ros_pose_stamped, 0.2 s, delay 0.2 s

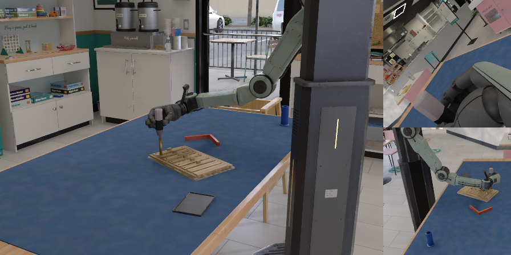R 140 611 166, -97 16 -19, 18 98 -10, 23, tips 17 35 148, 30 76 150, 8 78 149, -14 52 67. Base. Camera -1552 682 637, 95 -12 -28, -12 -99 -1
pose: {position: {x: 0.1398, y: 0.6111, z: 0.1663}, orientation: {x: -0.100, y: -0.764, z: -0.020, w: 0.637}}
gripper: {position: 0.0229}
thumb: {thumb_x: 0.0170, thumb_y: 0.0350, thumb_z: 0.1482}
index: {index_x: 0.0295, index_y: 0.0759, index_z: 0.1498}
middle: {middle_x: 0.0079, middle_y: 0.0780, middle_z: 0.1495}
ring: {ring_x: -0.0142, ring_y: 0.0515, ring_z: 0.0670}
base: {forward: 0.0000, left: 0.0000, turn_left: 0.000}

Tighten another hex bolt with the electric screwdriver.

pose: {position: {x: 0.1406, y: 0.6107, z: 0.1606}, orientation: {x: -0.102, y: -0.765, z: -0.018, w: 0.636}}
gripper: {position: 0.0075}
thumb: {thumb_x: 0.0237, thumb_y: 0.0752, thumb_z: 0.1320}
index: {index_x: 0.0279, index_y: 0.0560, index_z: 0.1427}
middle: {middle_x: 0.0070, middle_y: 0.0591, middle_z: 0.1415}
ring: {ring_x: -0.0143, ring_y: 0.0516, ring_z: 0.0670}
base: {forward: -0.0002, left: 0.0000, turn_left: 0.000}
